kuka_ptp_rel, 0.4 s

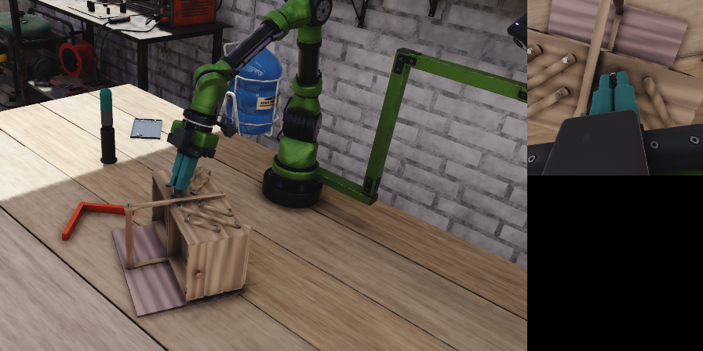R joints -18 6 -23 115 -4 45 -21, 415 -20 181, 35 1 -94, 0 -100 -1, 6. Camera 1016 626 708, -71 -51 -49, -63 77 12

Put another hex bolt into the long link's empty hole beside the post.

PTP_REL {A1 0.10, A2 0.29, A3 0.06, A4 0.27, A5 0.43, A6 -0.62, A7 -0.06}
GRIP(0.1)
